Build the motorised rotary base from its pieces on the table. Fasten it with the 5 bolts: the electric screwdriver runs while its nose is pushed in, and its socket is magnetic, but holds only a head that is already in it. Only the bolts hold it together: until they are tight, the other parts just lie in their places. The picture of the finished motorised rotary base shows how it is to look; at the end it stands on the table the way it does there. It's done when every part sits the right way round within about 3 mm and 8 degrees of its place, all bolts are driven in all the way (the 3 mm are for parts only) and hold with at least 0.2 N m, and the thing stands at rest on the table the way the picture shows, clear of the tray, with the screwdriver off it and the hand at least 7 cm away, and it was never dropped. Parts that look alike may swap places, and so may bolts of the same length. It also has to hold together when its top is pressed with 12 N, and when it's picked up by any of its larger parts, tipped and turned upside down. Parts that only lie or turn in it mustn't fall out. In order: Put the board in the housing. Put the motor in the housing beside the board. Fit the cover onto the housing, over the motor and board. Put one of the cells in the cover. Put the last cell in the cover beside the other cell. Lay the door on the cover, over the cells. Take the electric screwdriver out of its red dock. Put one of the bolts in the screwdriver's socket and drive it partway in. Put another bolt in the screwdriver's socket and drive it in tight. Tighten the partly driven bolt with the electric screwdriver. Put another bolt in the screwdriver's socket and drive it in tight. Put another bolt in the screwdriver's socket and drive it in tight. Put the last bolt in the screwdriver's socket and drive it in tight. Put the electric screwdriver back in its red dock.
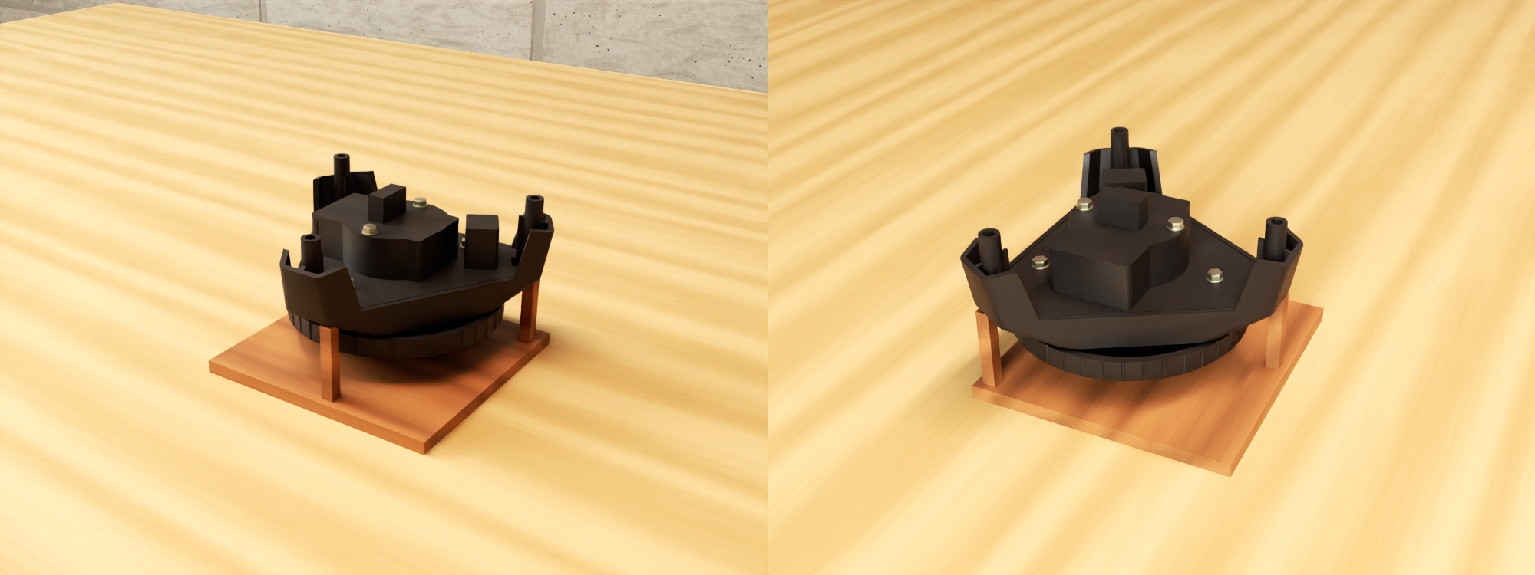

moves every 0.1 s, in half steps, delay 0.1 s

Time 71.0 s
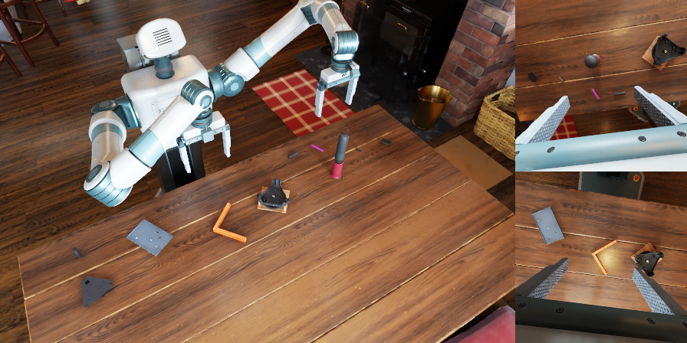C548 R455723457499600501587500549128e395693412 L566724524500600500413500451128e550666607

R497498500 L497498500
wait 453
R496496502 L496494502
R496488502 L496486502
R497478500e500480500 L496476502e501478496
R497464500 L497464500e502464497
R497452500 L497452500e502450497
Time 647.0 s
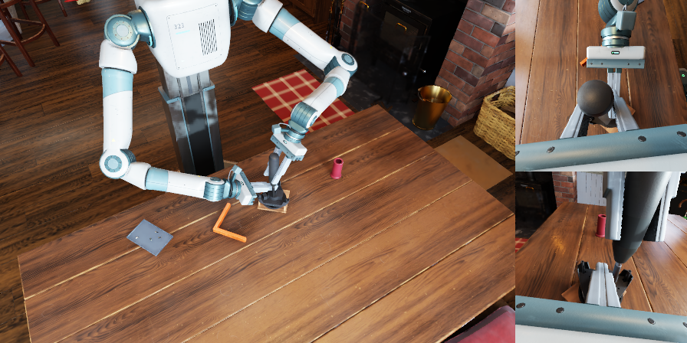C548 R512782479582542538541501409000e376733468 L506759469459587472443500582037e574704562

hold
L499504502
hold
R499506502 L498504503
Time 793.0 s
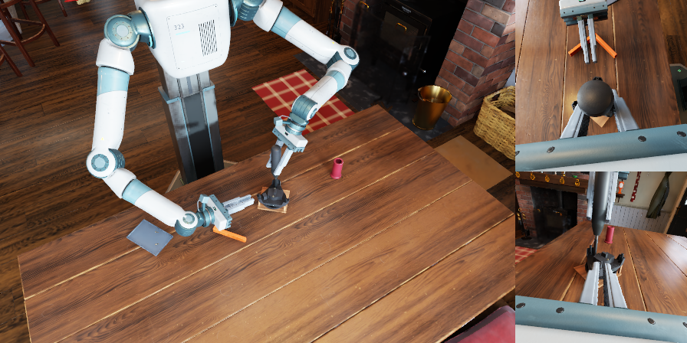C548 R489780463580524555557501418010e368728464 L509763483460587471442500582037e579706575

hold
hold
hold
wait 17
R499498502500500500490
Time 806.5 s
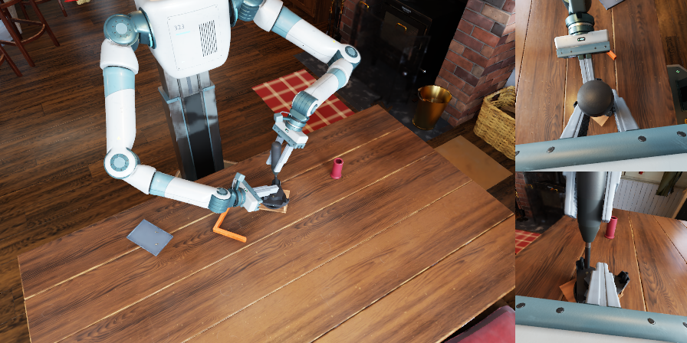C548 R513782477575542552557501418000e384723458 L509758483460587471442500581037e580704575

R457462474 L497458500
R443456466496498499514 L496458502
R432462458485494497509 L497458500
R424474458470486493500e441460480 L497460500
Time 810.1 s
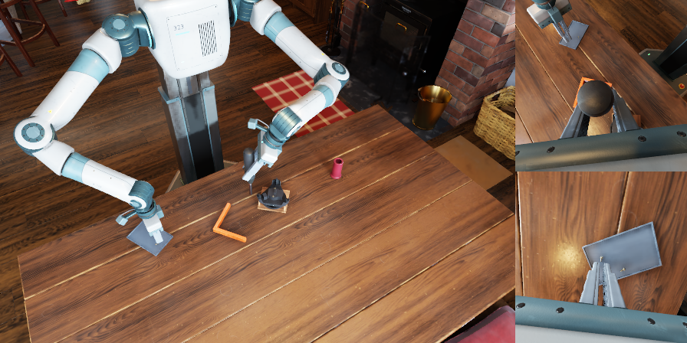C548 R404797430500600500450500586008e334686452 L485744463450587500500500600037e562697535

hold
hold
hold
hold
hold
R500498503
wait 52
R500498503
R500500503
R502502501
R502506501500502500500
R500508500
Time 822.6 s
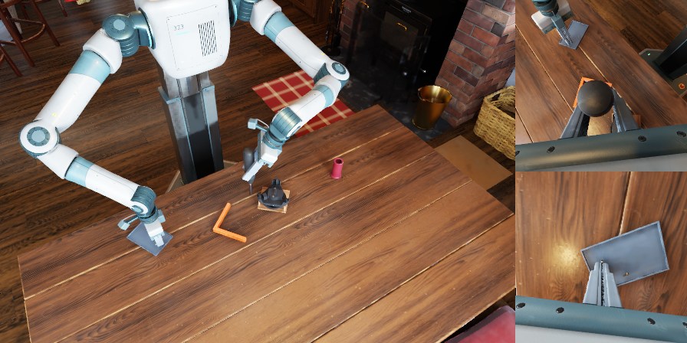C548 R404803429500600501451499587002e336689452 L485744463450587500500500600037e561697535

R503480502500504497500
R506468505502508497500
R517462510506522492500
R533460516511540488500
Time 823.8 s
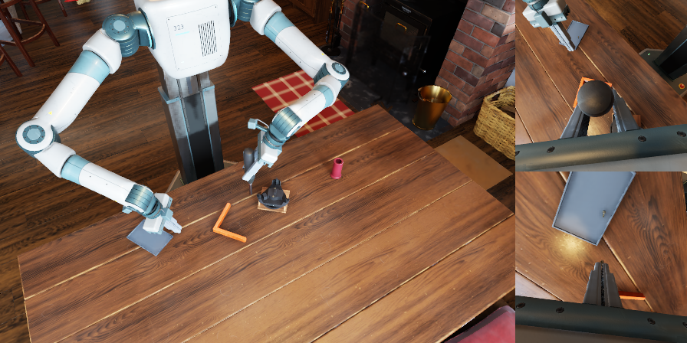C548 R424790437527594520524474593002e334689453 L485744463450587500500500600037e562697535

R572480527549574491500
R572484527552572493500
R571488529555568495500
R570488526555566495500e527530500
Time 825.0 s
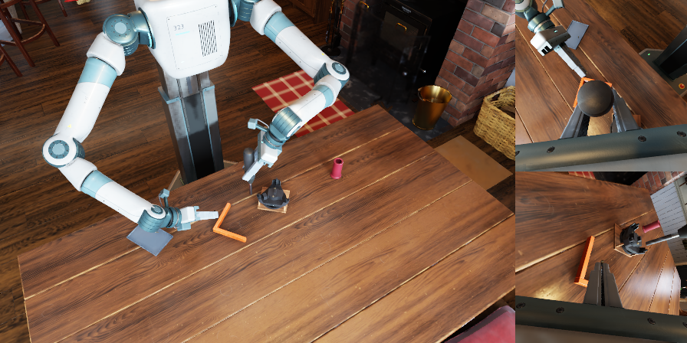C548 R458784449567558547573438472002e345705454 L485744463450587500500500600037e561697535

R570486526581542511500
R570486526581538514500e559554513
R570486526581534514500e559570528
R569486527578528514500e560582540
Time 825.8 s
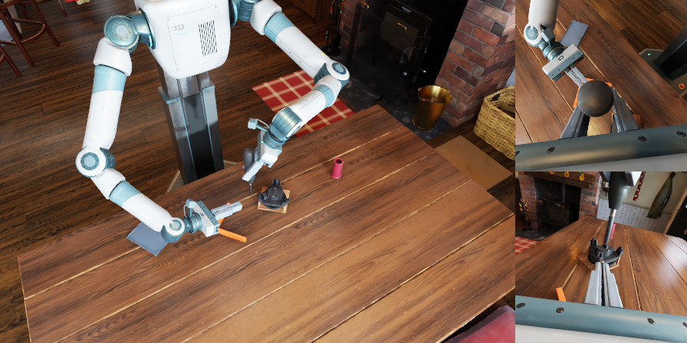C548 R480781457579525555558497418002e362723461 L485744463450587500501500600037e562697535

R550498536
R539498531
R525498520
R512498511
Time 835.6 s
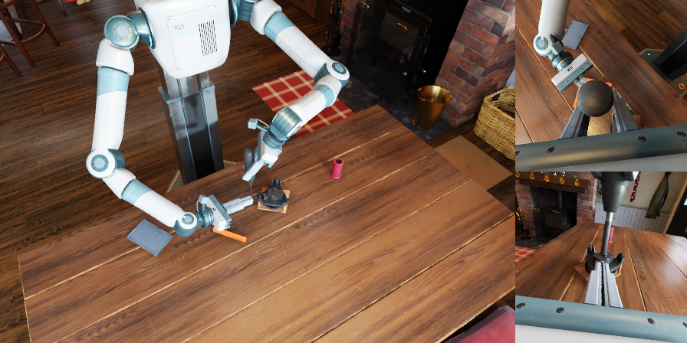C548 R488781463580523555556501417002e367729464 L485744463450587500500500600037e561696535

L500504503
L499508502
L500510500
R500496503 L500510500
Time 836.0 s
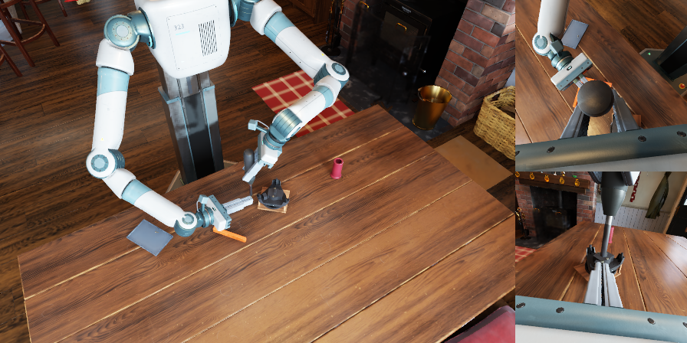C548 R488781463580523555556501417002e367729464 L485746463450587500501500600037e561697536

L500506500
L499502502
L500500503
L500500503
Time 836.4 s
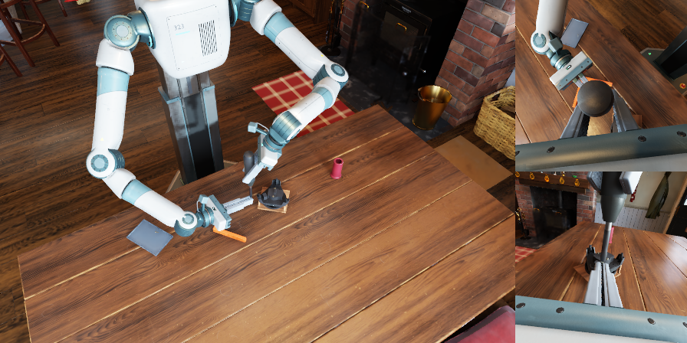C548 R489781463580523555556501417002e367729464 L485747462450587500501500600037e561698535

L502498504
L502498504
L499498504
L498498503
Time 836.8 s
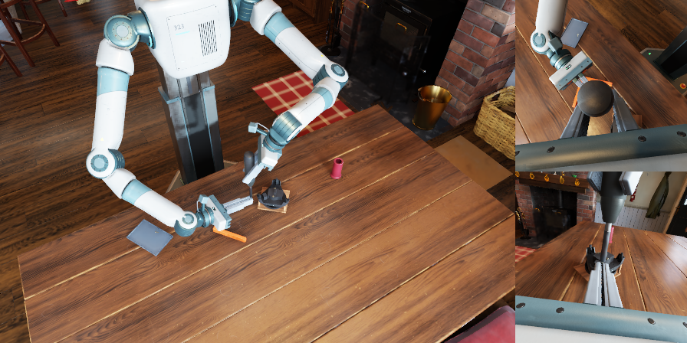C548 R489781463580524555556501417002e367729464 L485748462450587500500500600037e561698536

L497498500
L498500499500496500500
L502500497500490500500
L504500498500480500500
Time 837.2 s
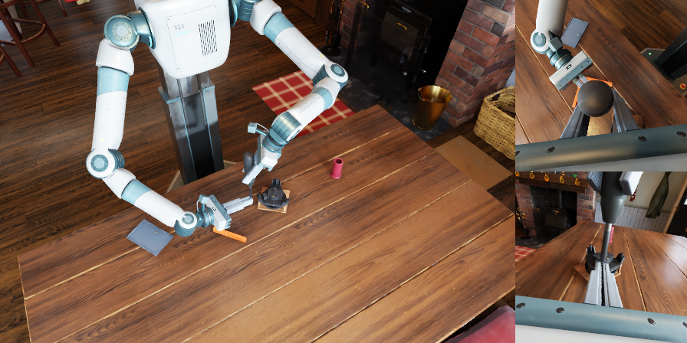C548 R488781463580524555556501417002e367728464 L484748462451587500499500600037e561698535

L506500502497470500500
R499494504501500498500 L503500502498460499500
L499500502498454499500
L497500498501450498500
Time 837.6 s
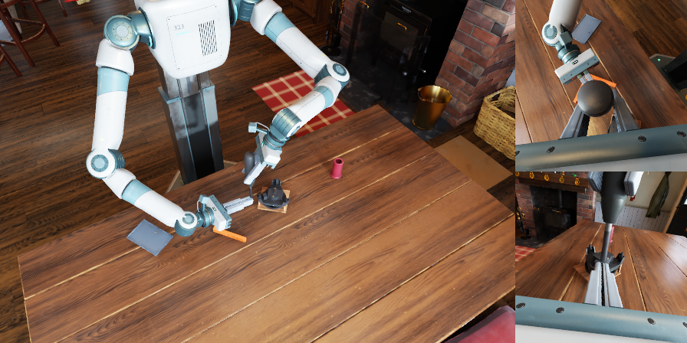C548 R489781463580524555556501417002e367728464 L485748462451587491482500598037e563700539

L497498493500450500500
L501498491500450500500
L505500494499450502500
R500496503 L508500496499450502500
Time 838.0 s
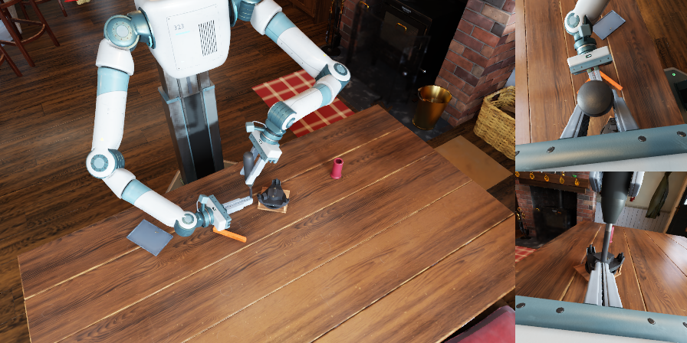C548 R488781463580524555556501417001e367729464 L485748461455587479458500591037e564702542

L506500499500448500500
L506498499500448500500
L503500500500448500500
L504500498500450500500
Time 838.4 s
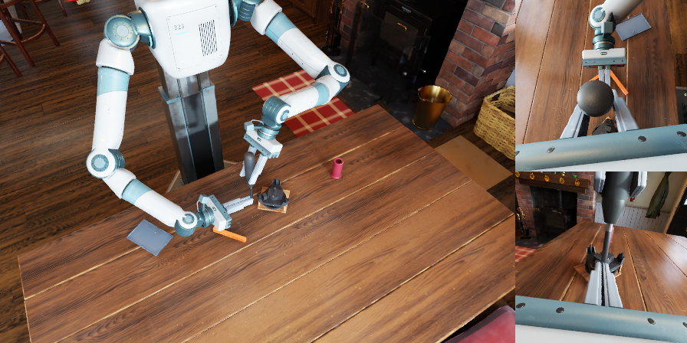C548 R489781463580524555556501417002e367729464 L486748460464587466431501573037e565705545

L502498497500450500500
L504498498500450500500
L504500498500448500500
L503500500499458502500
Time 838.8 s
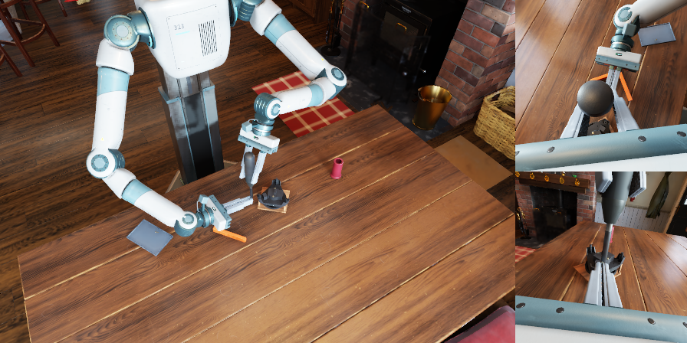C548 R488781463580524555556501417001e367729464 L487748459476587457414501551037e563708546

L503500500499470502500
L500498503499494502500
L497498505500520500500
L494498505500538500500
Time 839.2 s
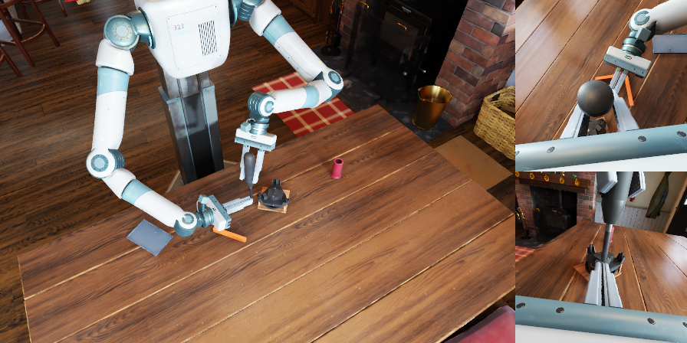C548 R488781463580524555556501417002e367729464 L487748459482587454408501538037e560711545

L494498505500548500500
L494498505500552500500
L495498506500552500500
L495498506500552500500
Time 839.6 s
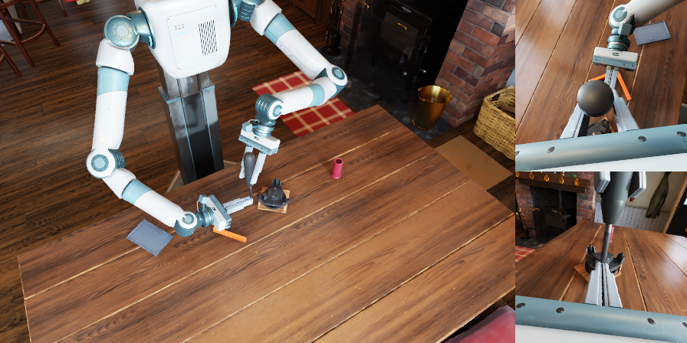C548 R489781463580524555556501417001e367729465 L486748459470587461421500561037e563708546

L496498509498552499500
L497498508498542499500
L498498506498528499500
hold
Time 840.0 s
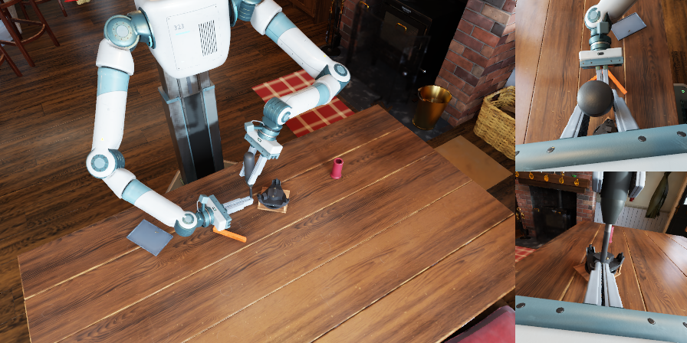C548 R489781463580524555556501417002e367729464 L486748460460587470440500580037e565704545

hold
L499498502
hold
hold
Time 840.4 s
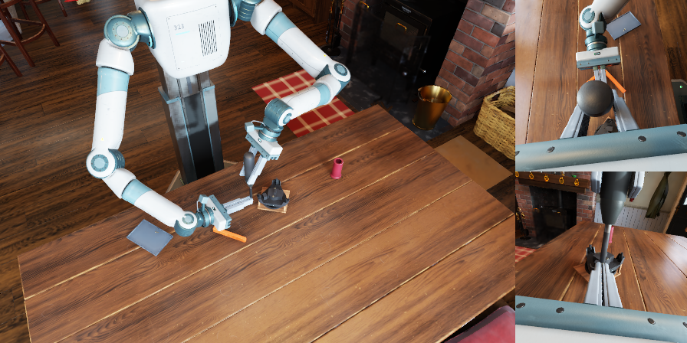C548 R489781463580524555556501417001e367729464 L485748460459587472443500582037e565703545

hold
hold
hold
hold
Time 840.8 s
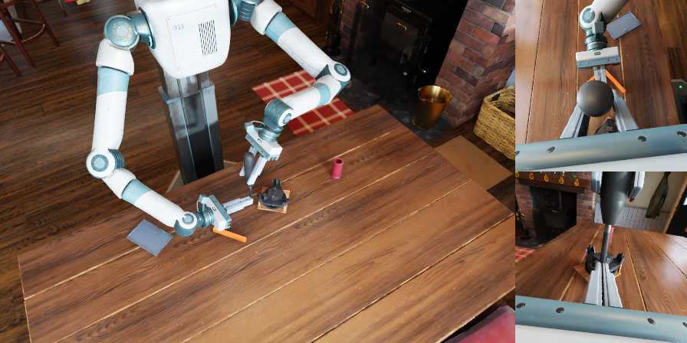C548 R489781463580523555556501417001e367729464 L485748460460587472443500582037e565703544

hold
hold
hold
hold
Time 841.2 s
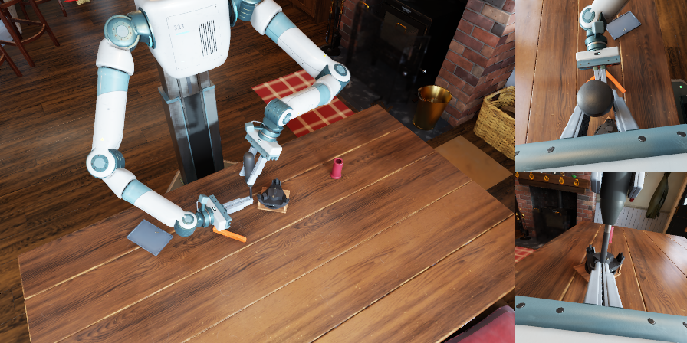C548 R489781463580523555556501417001e367729465 L485748460460587472443500582037e565703544

hold
hold
hold
hold
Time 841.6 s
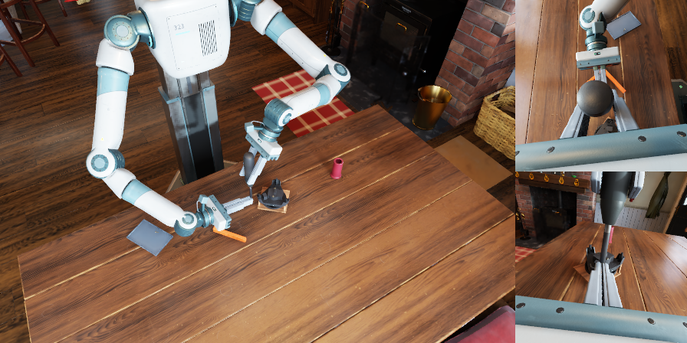C548 R489781463580523555556501417001e367729465 L485748460460587472443500582037e565703544

hold
hold
hold
hold
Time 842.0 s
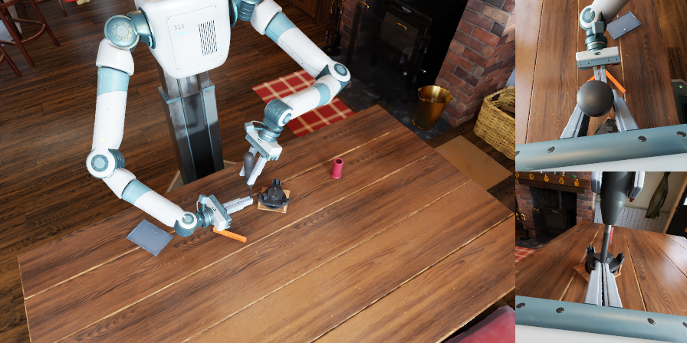C548 R489781463580523555556501417001e367729465 L485748460460587472443500582037e565703544

hold
hold
hold
hold
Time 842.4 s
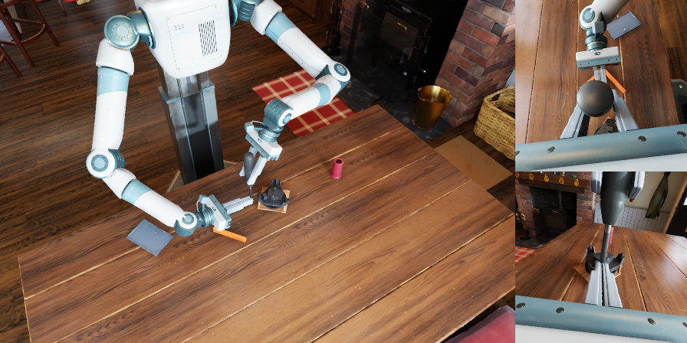C548 R489781463580523555556501417001e367729465 L485748460460587472443500582037e565703544

hold
hold
hold
hold
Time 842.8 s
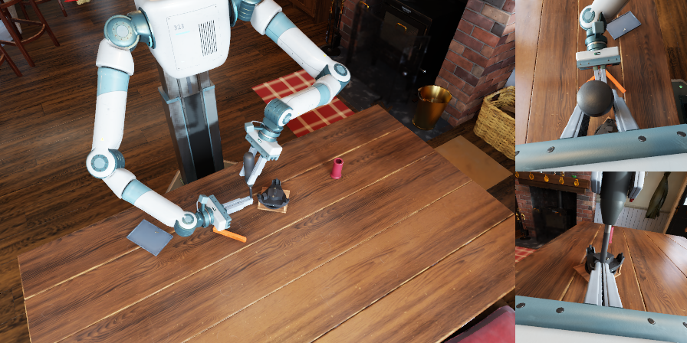C548 R489781463580523555556501417001e367729465 L485748460460587472443500582037e565703544

hold
hold
hold
hold
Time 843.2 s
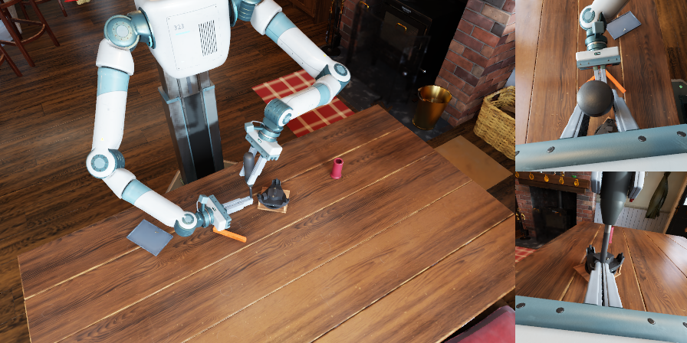C548 R489781463580523555556501417001e367729465 L485748460460587472443500582037e565703544

hold
hold
hold
hold
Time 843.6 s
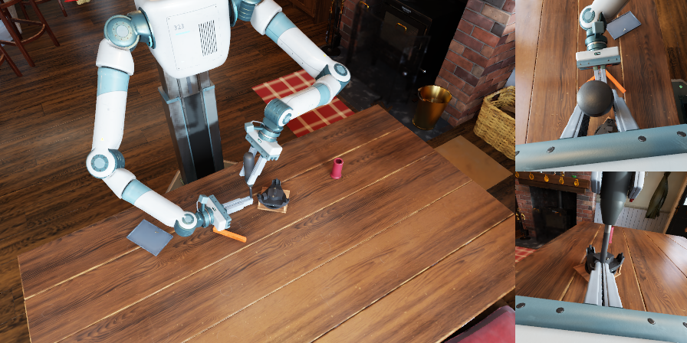C548 R489781463580523555556501417001e367729465 L485748460460587472443500582037e565703544

hold
hold
hold
hold
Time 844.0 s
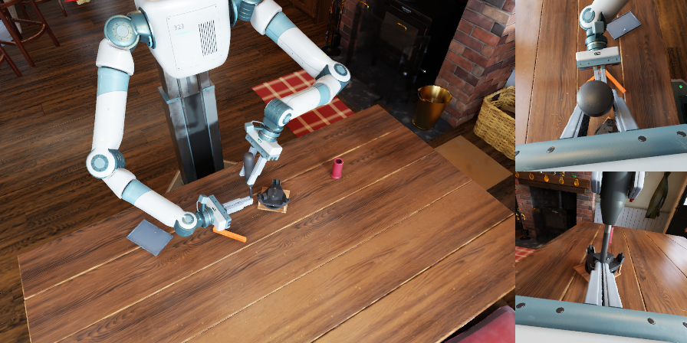C548 R489781463580523555556501417001e367729465 L485748460460587472443500582037e565703544

hold
hold
hold
hold
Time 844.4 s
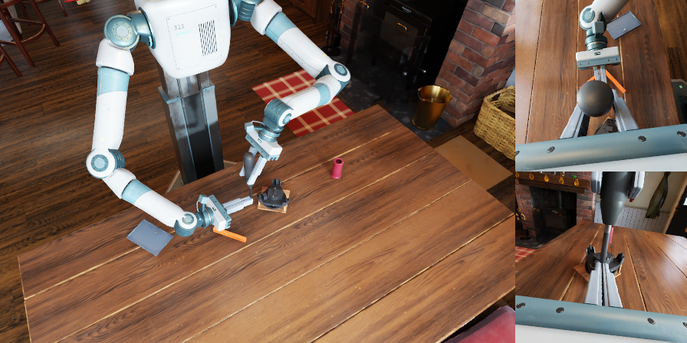C548 R489781463580523555556501417002e367729465 L485748460460587472443500582037e565703544

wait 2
L502494501
L502490501498498499500
L502484501498494499500
L502480501500482497500
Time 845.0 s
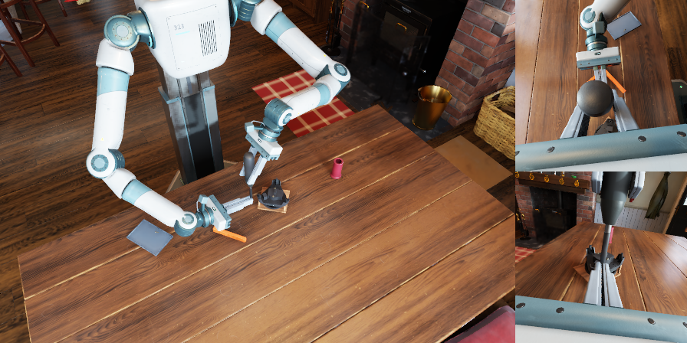C548 R489781463580523555556501417002e367729465 L486748460460587472442500582037e565703544

L503482502501468498500
L504484501503456500500e496500495
L506486499503446500500
L506486499500440500500
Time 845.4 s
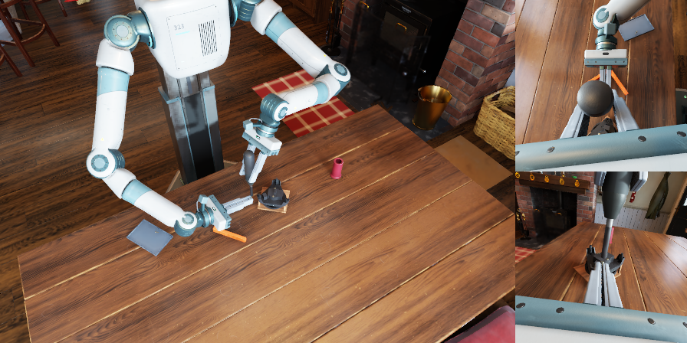C548 R488781463580523555556501417002e367729465 L486746460467588466429500570037e565703544

L506486499497438500500
L506488499497444500500
L504490501496456502500
L503492502499472502500
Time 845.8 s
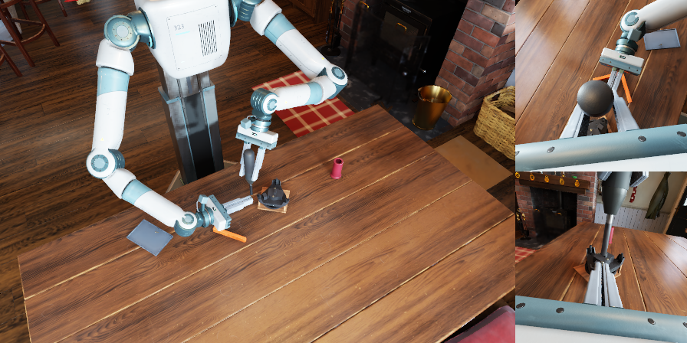C548 R488781463580523555556501417002e367729465 L487745459480587456410501543037e563706543

L503494502499486502500
hold
hold
R500498503
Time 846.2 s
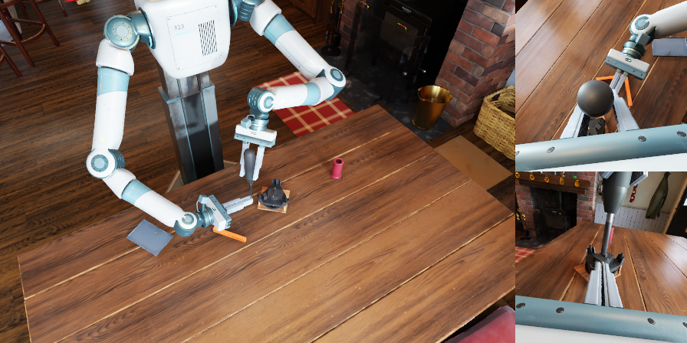C548 R488781463580523555556501417002e367729465 L488744459483587454406500535037e561707543

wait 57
R500498503502500497500
R500498503506500492500
R502498504512500484500
R503496502514500478500e539542535
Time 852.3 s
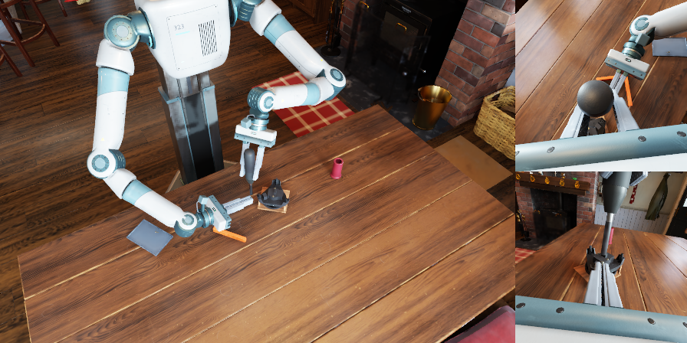C548 R489781463580521555557501418002e368730465 L488744459483587454406500535037e561707543

R505496503516500474500
R504498505516502474500e551548546
R502498504512502479500
R499500504509500484500e539530531
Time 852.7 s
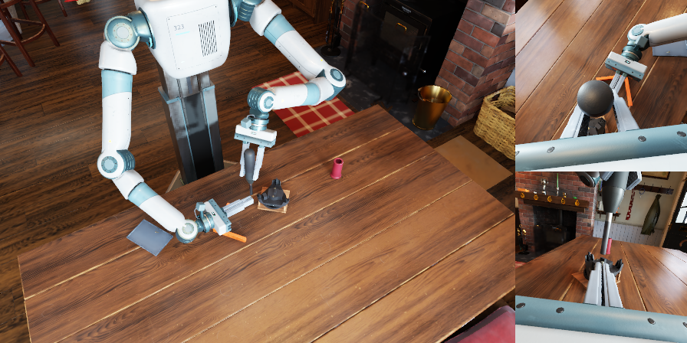C548 R489780463582506557557500418002e374736471 L488744459483587454406500535037e561708543

R499498504
L498496503
hold
hold
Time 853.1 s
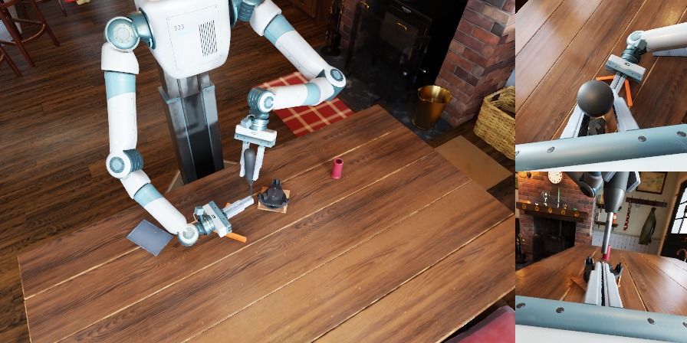C548 R489781463582498557557500418002e378740475 L488744459483587454406500535037e561708543

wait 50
L500498503
L500500503
L500504503
L500508503
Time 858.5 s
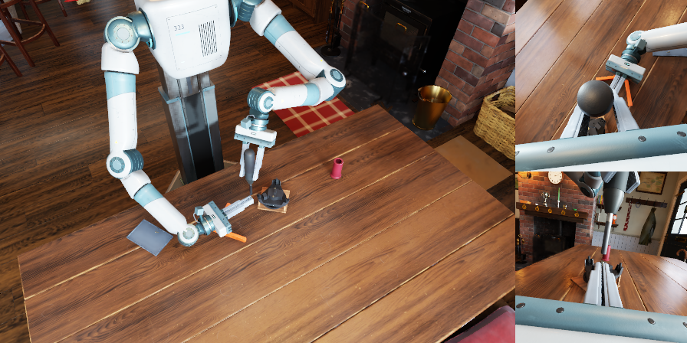C548 R489781463582498557557500418002e378740475 L487745459483587454406500535037e561708543

L500512503
L500512503
R499496502 L498508503
L499506502
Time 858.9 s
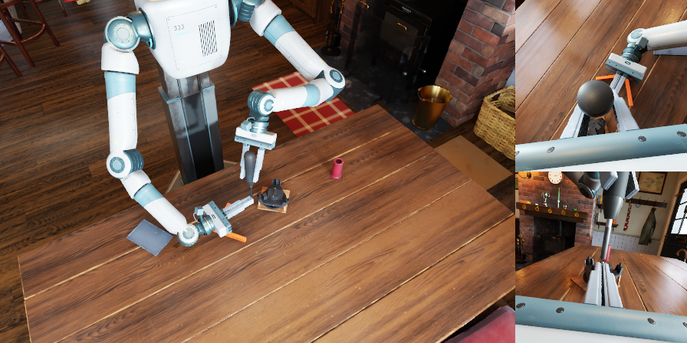C548 R489781463582498557557500418002e378740475 L488747459483587454406500535037e561709544

hold
L499500502
hold
L498498503
L499498504
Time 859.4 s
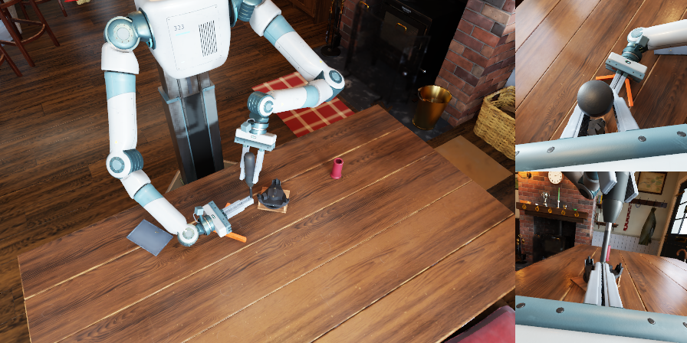C548 R489781463582498557557500418002e378740475 L487748459483587454406500535037e561710544

R500496503 L501498506
hold
L502498504
L502498501
L500500500
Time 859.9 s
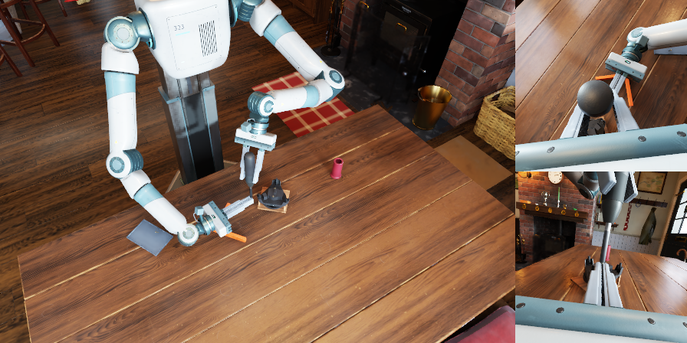C548 R489781463582498557557500418002e378740475 L487748459483587454406500535037e561710544

L497500500
L496500502
L497500505498508499500
L497500505498518499500
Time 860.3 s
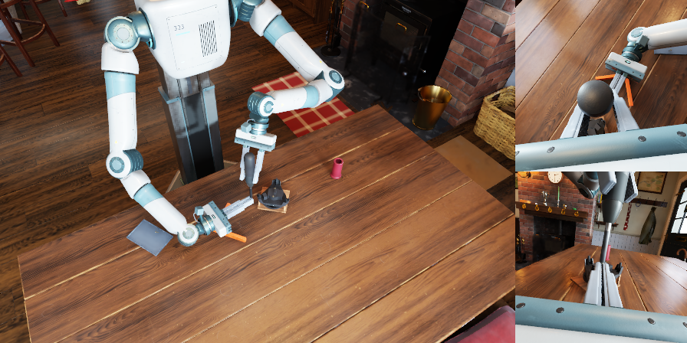C548 R489781463582499557557500418002e378740475 L487749459483587454406500535037e560710544

L498500506500530500500
L497498505500540500500
L495498506500546500500
L495498506500548500500
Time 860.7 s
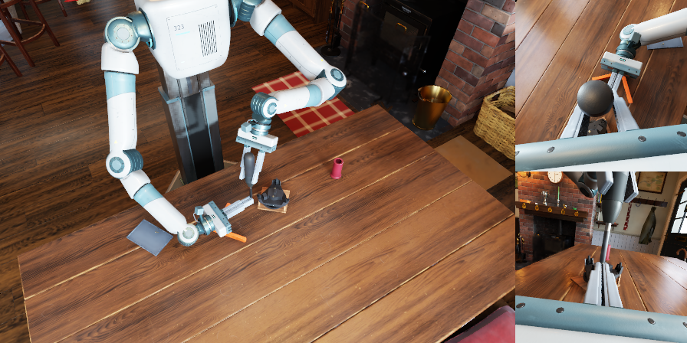C548 R489781463583499556556500417002e378740475 L487749459476587457412500548037e563708545

L494498508498550499500
L494498508498550499500
L494498508500552500500
L495498506500552500500
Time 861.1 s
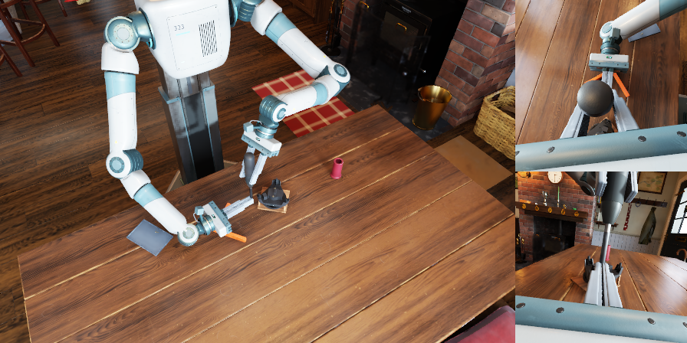C548 R489781463583498556556500417001e378740475 L486749460467587463426500567037e565705546

L495498506500552500500
L494498508498550499500
L496498509498550499500
L496496509498550499500
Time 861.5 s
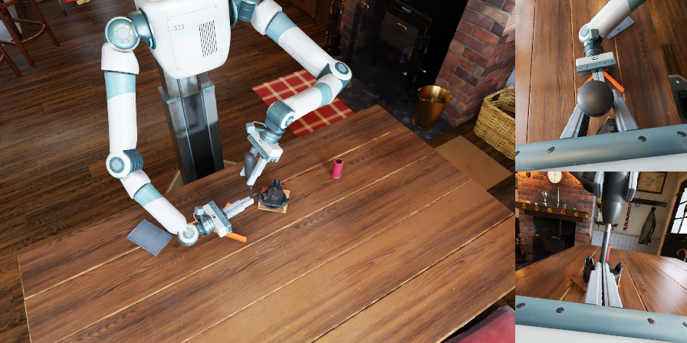C548 R489781463583499556556500417001e378740475 L485749461456587477452500588037e566701543

L497496508498552499500
L497498508498552499500
L499498509498550499500e482482467
L499498509498542499500
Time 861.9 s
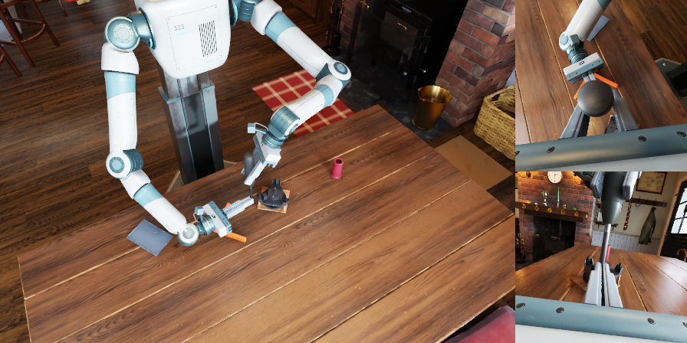C548 R489781463583498556556500417002e378740475 L485749462452587490479500598037e564699539

L501498506498514499500
L502498501498484499500
L502498497500462500500
L502498494500452500500
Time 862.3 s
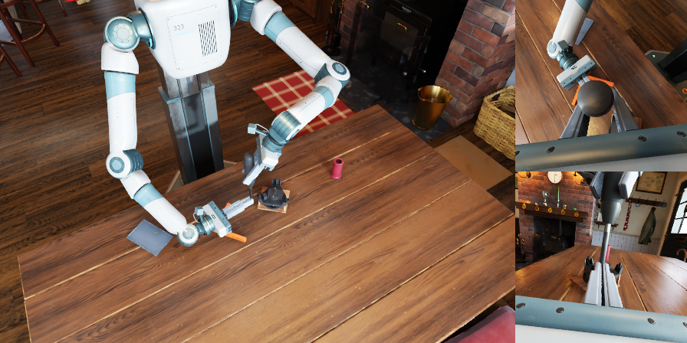C548 R489781463582498557557500418002e378740475 L485749462451587496491500600037e563697537

L502498494500448500500
L500498493498448499500
L501498496498448499500
L502498497498452499500
